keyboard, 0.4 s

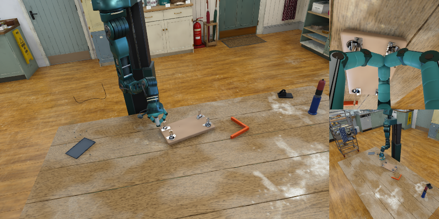R -114 769 989, 9 99 12, -5 -12 99, 0, tips 0 -8 136, 8 4 136, -7 4 136. Base. Camera 870, -6 56 82, 99 11 0

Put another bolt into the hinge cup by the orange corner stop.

> d68 f2 w12 q9 l2 x1
